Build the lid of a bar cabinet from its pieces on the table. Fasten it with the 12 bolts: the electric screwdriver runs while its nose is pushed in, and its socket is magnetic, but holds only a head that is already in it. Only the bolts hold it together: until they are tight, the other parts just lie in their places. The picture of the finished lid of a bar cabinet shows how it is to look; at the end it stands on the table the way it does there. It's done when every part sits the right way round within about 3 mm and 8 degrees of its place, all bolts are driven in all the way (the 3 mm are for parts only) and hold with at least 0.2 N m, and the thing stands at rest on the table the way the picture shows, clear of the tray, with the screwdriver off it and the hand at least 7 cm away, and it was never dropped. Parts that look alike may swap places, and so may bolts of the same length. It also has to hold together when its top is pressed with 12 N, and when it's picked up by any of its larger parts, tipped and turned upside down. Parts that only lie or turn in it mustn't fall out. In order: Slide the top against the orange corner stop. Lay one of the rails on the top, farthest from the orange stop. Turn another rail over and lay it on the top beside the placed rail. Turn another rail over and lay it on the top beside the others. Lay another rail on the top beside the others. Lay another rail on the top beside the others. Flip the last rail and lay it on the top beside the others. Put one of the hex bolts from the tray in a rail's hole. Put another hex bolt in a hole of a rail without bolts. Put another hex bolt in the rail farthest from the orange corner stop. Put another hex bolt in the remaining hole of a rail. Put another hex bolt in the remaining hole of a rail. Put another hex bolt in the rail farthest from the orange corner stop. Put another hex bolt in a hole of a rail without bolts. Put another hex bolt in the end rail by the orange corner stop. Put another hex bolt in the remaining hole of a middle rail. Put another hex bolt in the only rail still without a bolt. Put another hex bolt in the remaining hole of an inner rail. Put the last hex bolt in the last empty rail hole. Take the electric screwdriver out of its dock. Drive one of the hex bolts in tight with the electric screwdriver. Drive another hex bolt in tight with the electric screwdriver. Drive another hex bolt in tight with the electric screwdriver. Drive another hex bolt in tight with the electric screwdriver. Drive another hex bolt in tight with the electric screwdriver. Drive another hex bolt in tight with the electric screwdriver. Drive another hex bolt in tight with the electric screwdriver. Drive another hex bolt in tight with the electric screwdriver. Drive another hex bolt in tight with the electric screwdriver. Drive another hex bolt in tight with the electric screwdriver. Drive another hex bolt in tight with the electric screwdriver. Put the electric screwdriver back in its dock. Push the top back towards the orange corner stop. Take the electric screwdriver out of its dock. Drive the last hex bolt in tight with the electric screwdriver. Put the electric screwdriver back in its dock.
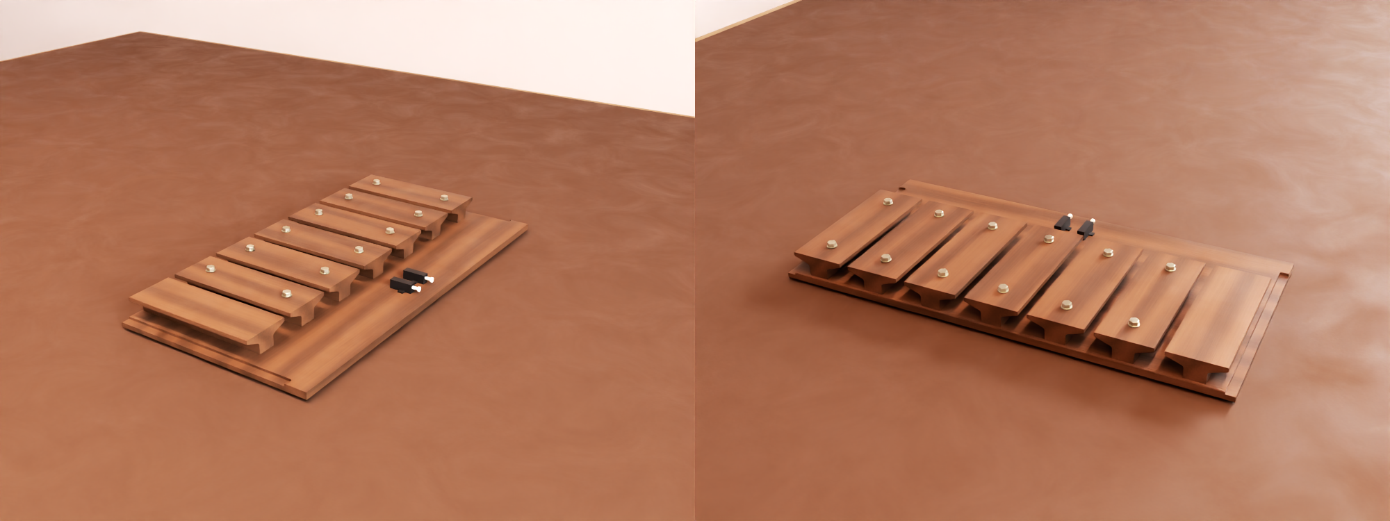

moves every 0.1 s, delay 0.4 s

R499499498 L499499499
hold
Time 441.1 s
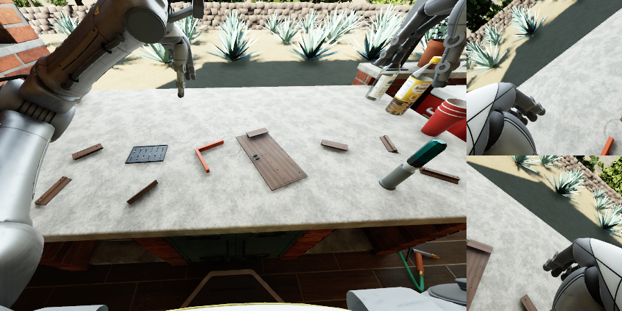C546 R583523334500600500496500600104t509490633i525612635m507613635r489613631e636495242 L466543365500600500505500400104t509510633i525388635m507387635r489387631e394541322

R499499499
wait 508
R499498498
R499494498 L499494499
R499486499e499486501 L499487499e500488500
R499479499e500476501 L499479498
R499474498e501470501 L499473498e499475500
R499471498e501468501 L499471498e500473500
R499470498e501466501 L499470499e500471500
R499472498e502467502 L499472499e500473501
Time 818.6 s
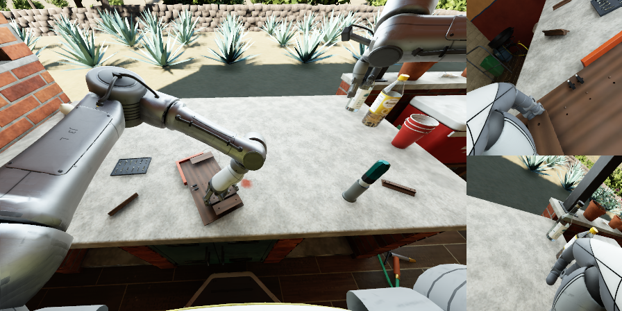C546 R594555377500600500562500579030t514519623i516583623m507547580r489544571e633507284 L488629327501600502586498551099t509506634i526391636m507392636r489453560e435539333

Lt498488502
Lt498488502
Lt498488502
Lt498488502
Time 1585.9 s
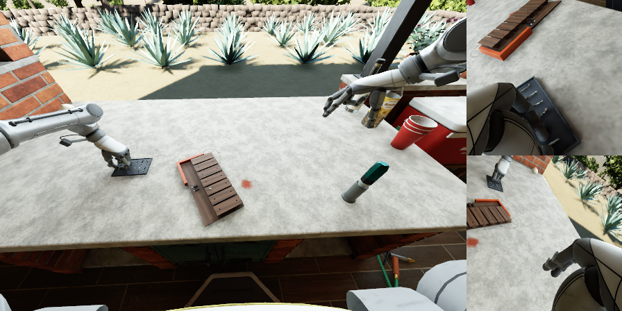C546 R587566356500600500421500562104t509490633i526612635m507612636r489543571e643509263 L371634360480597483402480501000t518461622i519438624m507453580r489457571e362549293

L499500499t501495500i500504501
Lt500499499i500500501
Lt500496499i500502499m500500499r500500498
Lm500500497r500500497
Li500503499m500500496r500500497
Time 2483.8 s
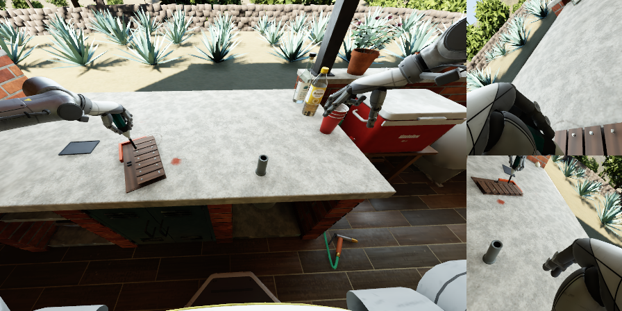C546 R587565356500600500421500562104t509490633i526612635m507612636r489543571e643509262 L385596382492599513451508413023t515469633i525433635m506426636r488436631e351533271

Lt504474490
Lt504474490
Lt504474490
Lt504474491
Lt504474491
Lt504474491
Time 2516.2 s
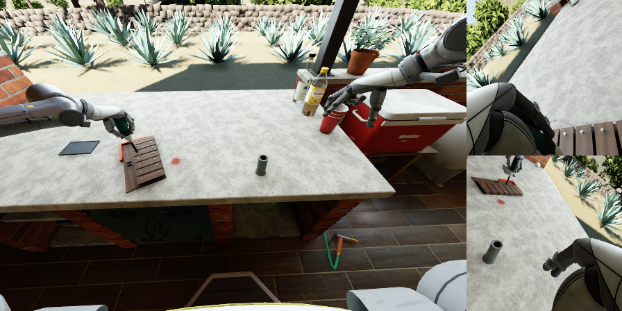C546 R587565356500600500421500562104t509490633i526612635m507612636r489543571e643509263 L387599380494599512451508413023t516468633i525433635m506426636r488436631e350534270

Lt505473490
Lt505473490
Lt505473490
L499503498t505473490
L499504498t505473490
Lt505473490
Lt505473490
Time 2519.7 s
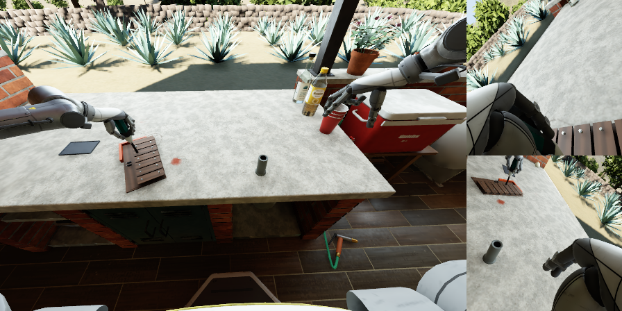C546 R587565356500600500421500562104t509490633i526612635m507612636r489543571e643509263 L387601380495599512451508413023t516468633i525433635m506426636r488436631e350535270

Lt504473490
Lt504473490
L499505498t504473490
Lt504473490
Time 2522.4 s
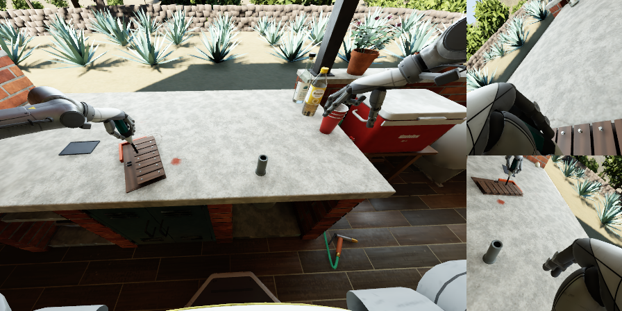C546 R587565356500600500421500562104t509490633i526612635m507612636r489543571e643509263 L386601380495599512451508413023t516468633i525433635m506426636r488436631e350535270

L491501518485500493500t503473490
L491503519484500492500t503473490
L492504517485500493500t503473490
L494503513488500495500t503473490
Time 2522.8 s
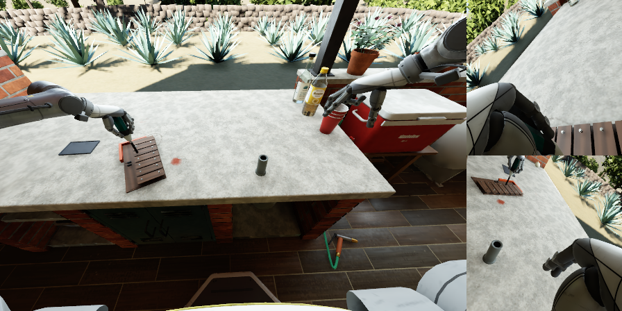C546 R587565356500600500421500562104t509490633i526612635m507612636r489543571e643509263 L385600382500600502451502413023t516469633i525433635m506426636r488436631e352535274

L496501508491500497500t503474490
L498498503t503474491
L500493499501499501500t503474491
L502486495507499504500t503474491
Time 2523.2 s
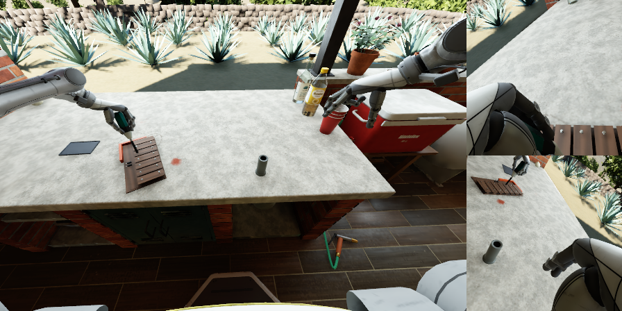C546 R587566356500600500421500562104t509490633i526612635m507612636r489543571e643509262 L382601389512597480450488414023t516468633i525433635m506426636r488436631e360539290

L502481494511500506500t503474490
L501482497513500507500t503474490e488487481
L499487501513500507500t503474491
L499493503513500507500t503474491
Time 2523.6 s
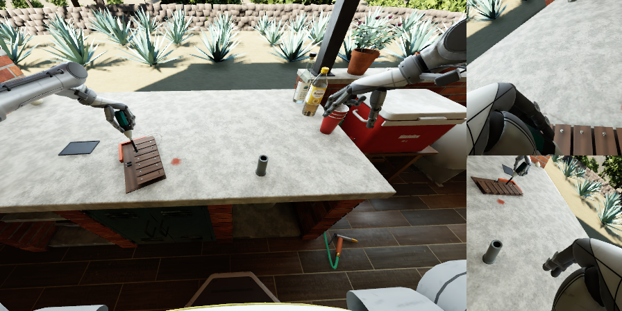C546 R587566356500600500421500562104t509490633i526612635m507612636r489543571e643509262 L381600390513596476450485414023t516468633i525433635m506426636r488435631e365541296

L499498502513500507500t503474491
L501501497513500507500t503474491
L503501494511500506500t503474491
L503500495506500503500t503474491
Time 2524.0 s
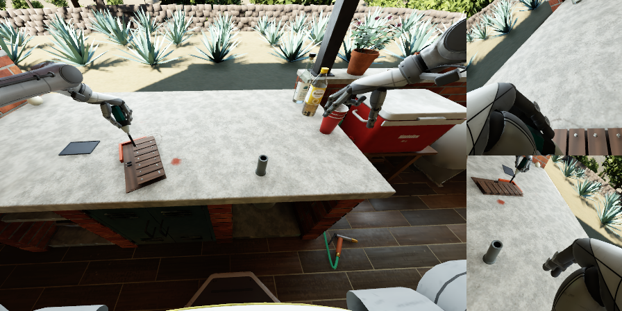C546 R587566356500600500421500561104t509490633i526612635m507612636r489543571e643509262 L381595391502600494451496413023t516468633i525433635m506426636r488435631e359535287

L502499498t503474491
L501499499t503474491
Lt503474491
Lt503474491r501504499
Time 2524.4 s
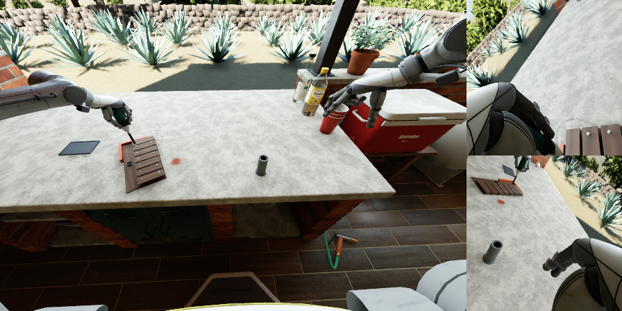C546 R587565356500600500421500561104t509490633i526612635m507612636r489543571e643509262 L381596391493599511451506413023t515469633i525433635m506426636r488435631e355534280

L500497498501500500500t503474491
Lt503473490r501503499
Lt503473490
Lt503473490
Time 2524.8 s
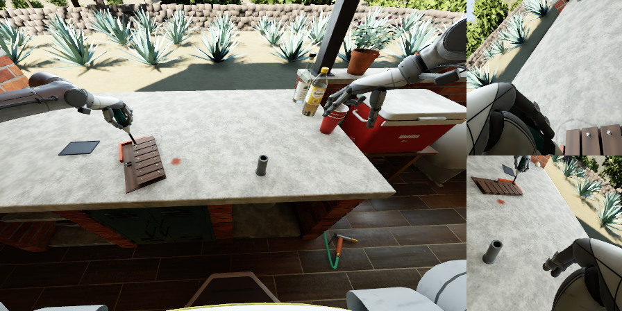C546 R587566356500600500421500562104t509490633i526612635m507612636r489543571e643509262 L381596391493599511451506413023t515469633i525433635m506426636r488435631e354534279

Lt503474491
Lt503474491
Lt503473491
Lt503473490
Lt503473490
Lt503474490
Lt503474490
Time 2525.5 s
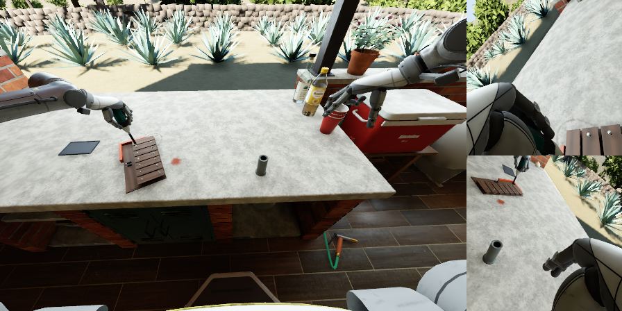C546 R587566356500600500421500562104t509490633i526612635m507612636r489543571e643509262 L381596391493599512451507413023t515469633i525433635m506426636r489435632e354534278

Lt503474491i499510497
Lt503474491
Lt503474491
Lt503474491r500504498
Lt503474490
Lt503474490
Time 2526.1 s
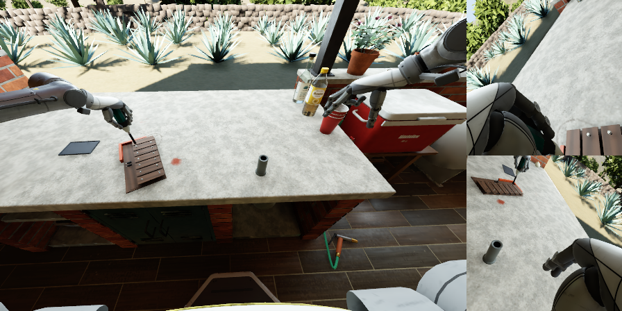C546 R587566356500600500421500562104t509490633i526612635m507612636r489543571e643509262 L381596391493599512451507413023t515468633i525433635m506426636r489435632e354534278

Lt503474490r500505498
Lt503474491
Lt503474491
Lt503474491r501504499
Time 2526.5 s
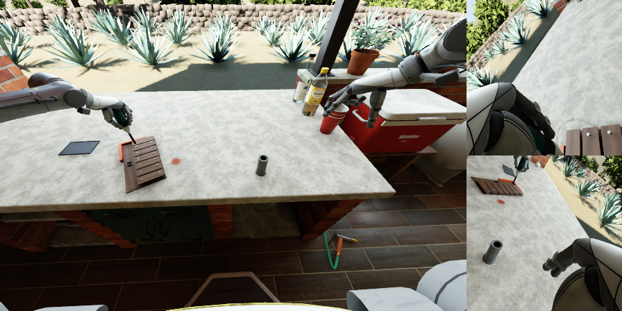C546 R587566356500600500421500562104t509490633i526612635m507612636r489543571e643509262 L381596391493599512451507413023t515469633i525434635m506426636r488435631e354534278

Lt503474491
Lt503474490
Lt503474490
Lt503474490
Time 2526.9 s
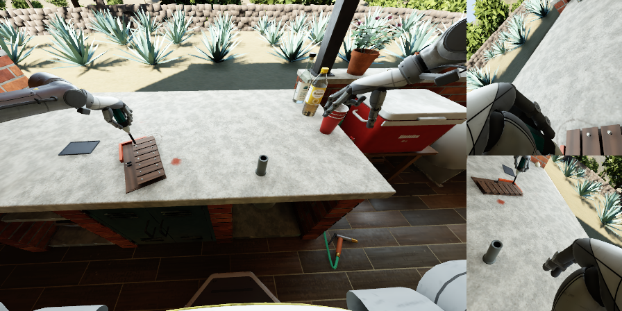C546 R587566356500600500421500562104t509490633i526612635m507612636r489543571e643509262 L381596391493599512451507413023t515469633i525434635m506426636r488436631e354534278

Lt503474491
Lt503474491
Lt503474491
Lt503474491
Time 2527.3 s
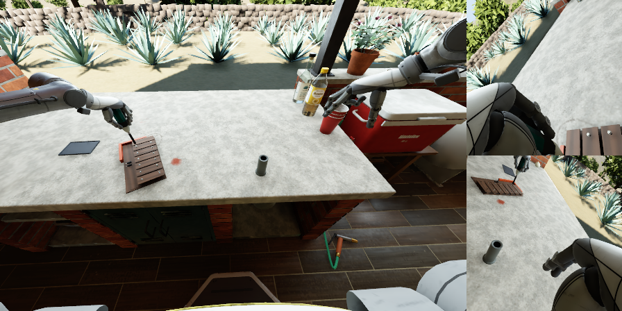C546 R587566356500600500421500562104t509490633i526612635m507612636r489543571e643509262 L381596391493599512451507413023t516468633i525434635m506426636r488435631e354534278

Lt503474490
Lt503474490
Lt503474490
Lt503474491
Lt503474491
Lt503474491
Lt503474491
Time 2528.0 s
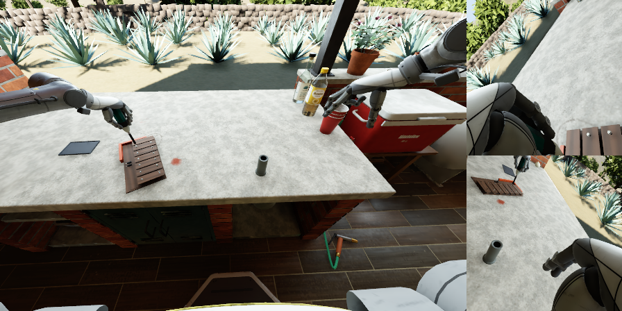C546 R587566356500600500421500562104t509490633i526612635m507612636r489543571e643509262 L381596391493599512451507413023t515469633i525434635m506426636r488435631e354534278

Lt503474490
Lt503474490
Lt503474490
Lt503474491
Lt503474491
Lt503474491
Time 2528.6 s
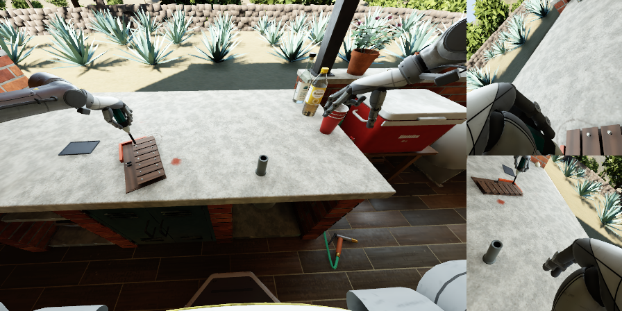C546 R587566356500600500421500562104t509490633i526612635m507612636r489543571e643509262 L381596391493599512451507413023t515469633i525434635m506426636r488435631e354534278

Lt503474491
Lt503474490
Lt503474490
Lt503474490
Lt503474491
Lt503474491
Lt503474491
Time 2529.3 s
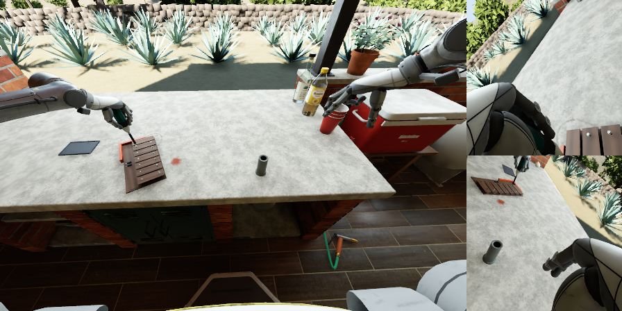C546 R587566356500600500421500562104t509490633i526612635m507612636r489543571e643509262 L381596391493599512451507413023t515469633i525434635m506426636r488435631e354534278

Lt503474491
Lt503474490
Lt503474490
Lt503474490
Lt503474491
Lt503474491
Lt503474491
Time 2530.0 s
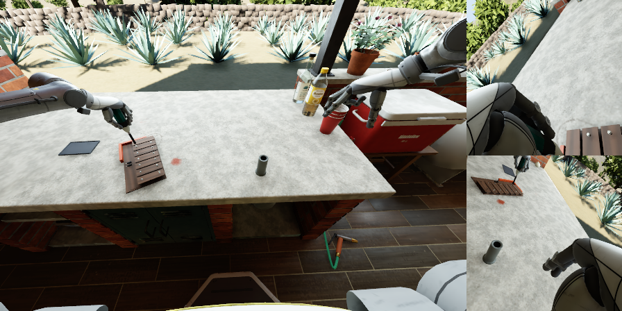C546 R587566356500600500421500562104t509490633i526612635m507612636r489543571e643509262 L381596391493599512451507413023t515469633i525434635m506426636r488435631e354534278

Lt503474491
Lt504474490
Lt504474490
Lt504474490
Lt504474491
Lt504474491
Lt504474491r501505498
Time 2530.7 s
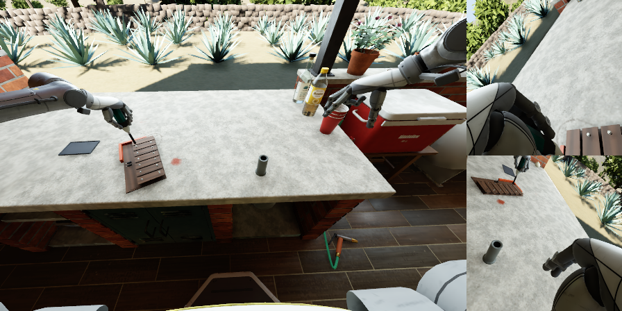C546 R587566356500600500421500562104t509490633i526612635m507612636r489543571e643509262 L381596391493599512451507413023t515469633i525434635m506426636r488435631e354534278

Lt504474491
Lt504474490
Lt504474490r500505498
Lt504474490
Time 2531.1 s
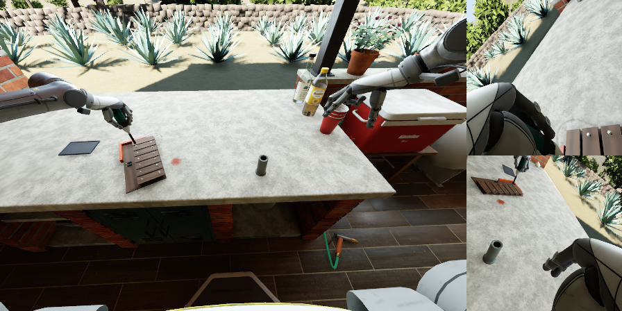C546 R587566356500600500421500562104t509490633i526612635m507612636r489543571e643509262 L381596391493599512451507413023t515469633i525434635m506426636r488435631e354534278

Lt504474490
Lt504474491
Lt504474491
Lt504474491
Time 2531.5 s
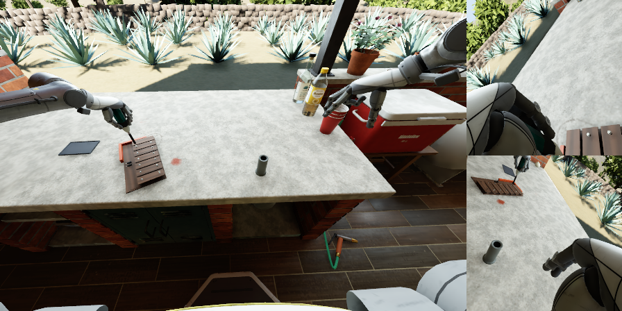C546 R587566356500600500421500562104t509490633i526612635m507612636r489543571e643509262 L381596391493599512451507413023t515469633i525434635m506426636r488436631e354534278

Lt504474491
Lt504474490
Lt504474490
Lt504474490
Lt504474491
Lt504474491
Lt504474491
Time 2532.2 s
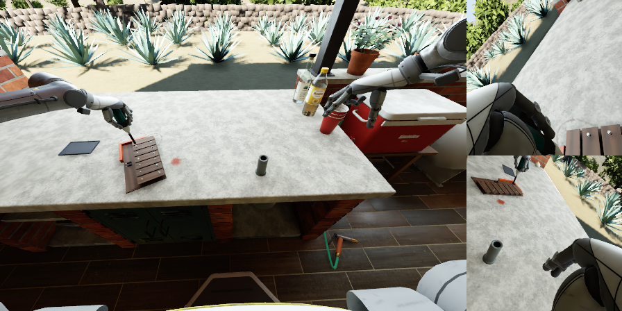C546 R587566356500600500421500562104t509490633i526612635m507612636r489543571e643509262 L381596391493599512451507413023t515469633i525434635m506426636r488436631e354534278

Lt504474491
Lt504474490
Lt504474490
Lt504474490
Lt504474491
Lt504474491i498510496
Lt504474491
Lt504474491
Lt504474491
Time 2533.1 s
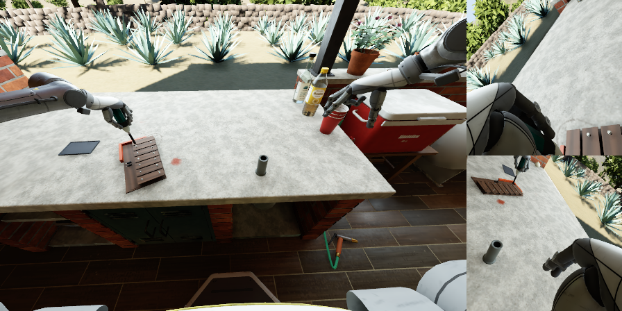C546 R587566356500600500421500562104t509490633i526612635m507612636r489543571e643509262 L381596391493599512451507413023t515468633i525434635m506426636r488436631e354534278

Lt504474491
Lt504473490
Lt504473490
Lt504473490
Lt504473491
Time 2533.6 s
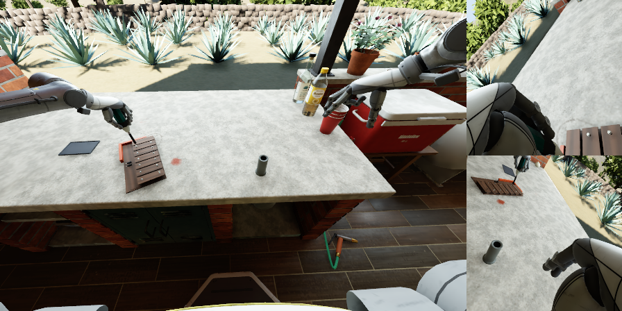C546 R587566356500600500421500562104t509490633i526612635m507612636r489543571e643509262 L381596391493599512451507413023t515469633i525434635m506426636r488436631e354534278

Lt504473491
Lt504473490
Lt504473490
Lt504473490
Lt504473490
Lt504473490
Lt504473490
Lt504473490
Lt504473490
Lt504473490i498509497
Lt504473490
Lt504473490r501505498
Lt504473490
Lt504473490
Lt504473490
Lt504473490
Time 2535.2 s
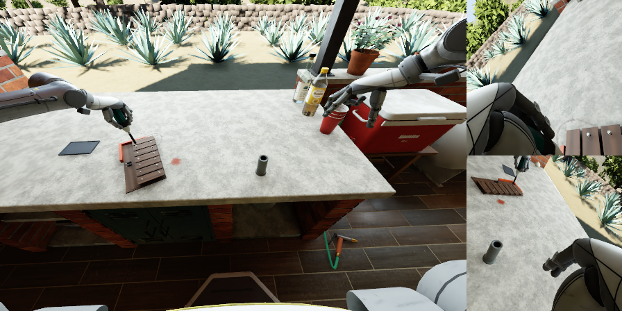C546 R587566356500600500421500562104t509490633i526612635m507612636r489543571e643509262 L381596391493599512451507413023t515469634i525434635m506426636r488436631e354534278

Lt504473490
Lt504473490
Lt504473490
Lt504473490
Lt504473490
Lt504473490
Lt504473490
Lt504473490
Lt504473490
Lt504473490
Lt504473490
Lt504473490
Lt504473490
Lt504473490
Lt504473490
Lt504473490
L501498498500500499500t504473490
L501499497499501499500t504473490
L500500496499501499500t504473490
L500500497t504473490
L500499497500500499500t504473490
L501499497t504473490
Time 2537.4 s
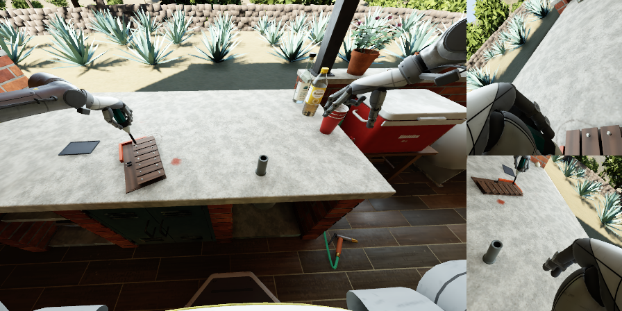C546 R587566356500600500421500562104t509490633i526612635m507612636r489543571e643509262 L381596391494599512451507413023t515469634i525434635m506426636r489436631e354534278

Lt504473490
L500499498t504473490
L500499498t504473490
Lt504473490
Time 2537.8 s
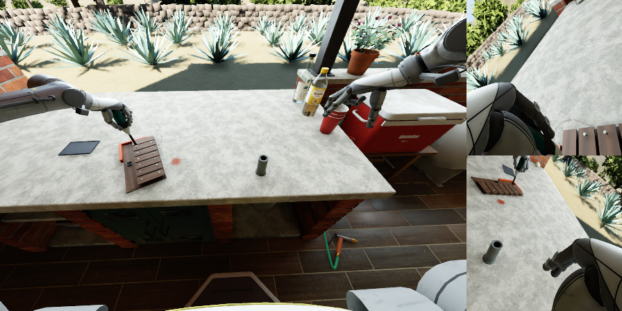C546 R587566356500600500421500562104t509490633i526612635m507612636r489543571e643509262 L381597390495599511451507413023t515469634i525434635m506426636r489436631e354535278

Lt504473490
L501498499t504473490
Lt504473490
Lt504473490
Lt504473490
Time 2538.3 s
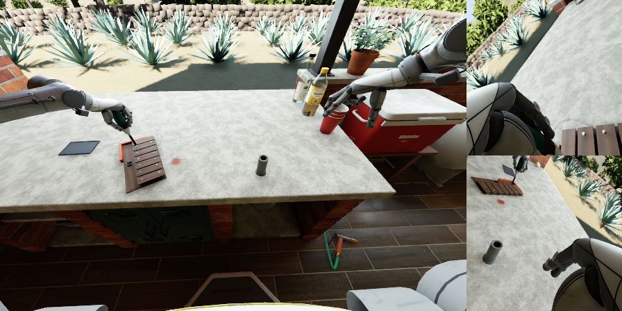C546 R587566356500600500421500562104t509490633i526612635m507612636r489543571e643509262 L381597390495599511451507413023t515469634i525434635m506426636r489436631e354535278

Lt504473490
Lt504473490
Lt504473490
Lt504473490
Lt504473490
Lt504473490
Lt504473490
Lt504473490
Lt504473490
Lt504473490
Lt504473490
Lt504473490
Lt504473490i499509497
Lt504473490
Lt504473490
Lt504473490
Lt505473490
Lt505473490
Lt505473490
Lt505473490
Lt505473490
Lt505473490
Lt505473490
Lt505473490
Lt505473490
Lt505473490
Lt505473490
Lt505473490
Lt505473490r500506498
Lt505473490
Lt505473490
Lt505473490r501505498
Lt505473490
Lt505473490
Lt505473490
L500498498
L499498497
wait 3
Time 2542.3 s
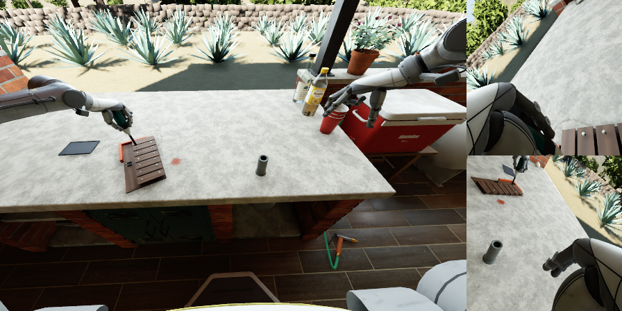C546 R587566356500600500421500562104t509490633i526612635m507612636r489543571e643509262 L381598390495599511451507413023t515469634i525434635m506426636r489436631e354535278

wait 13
Li498508498
hold
hold
hold
Li499509497
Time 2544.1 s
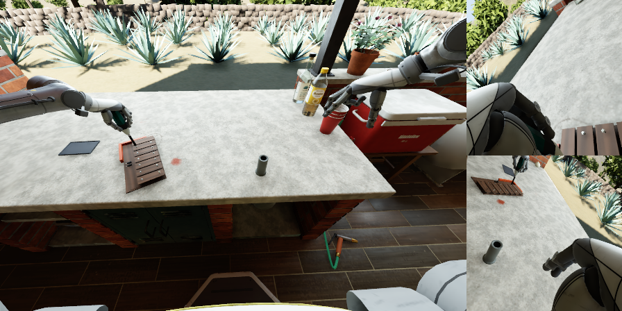C546 R587566356500600500421500562104t509490633i526612635m507612636r489543571e643509262 L381598389495599511451507413023t515469634i525434635m506426636r489436631e354535277

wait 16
Lt506473490
hold
Lt506473490
Lt506473490
Lt506473490
Lt506473490
Lt506473490
Lt506473490
Lt506473490
L500499498t506473490
L500500498t506473490
L500500498t506473490
L501500499t506473490
Lt506473490i498509497
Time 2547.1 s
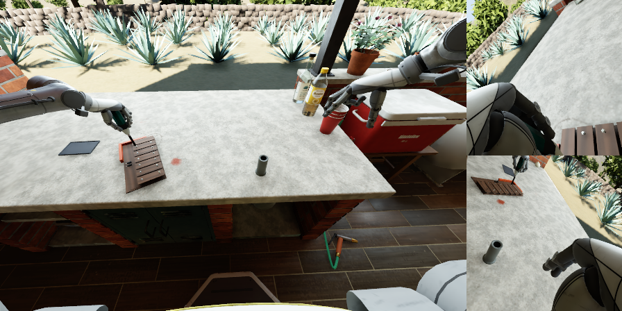C546 R587566356500600500421500562104t509490633i526612635m507612636r489543571e643509262 L381598389495599511451507413023t515469634i525434635m506426636r489436631e354535277

L500501499t506473490
Lt506473490r500506497
Lt506473490
Lt506473490
